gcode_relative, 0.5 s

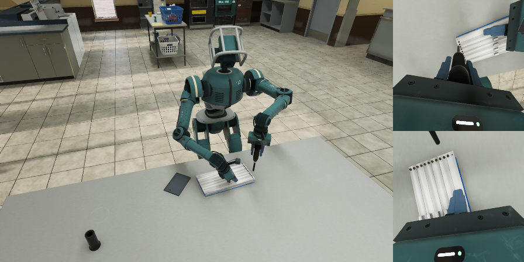R 562 -117 51, 0 58 -81, 100 -1 -1, 0. L 542 -1 198, 0 0 -100, -50 -87 0, 35. Base. Camera 1366 -572 999, -79 23 -57, 28 96 0

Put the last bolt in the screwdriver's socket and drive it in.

T1 G91 G1 X-10.1 Y-51.1 Z10.2 A-9.4 B15.6 C-29.4 S15.0
T2 G91 G1 X-35.9 Y17.6 Z56.3 A0.0 B0.0 C0.0 S0.0
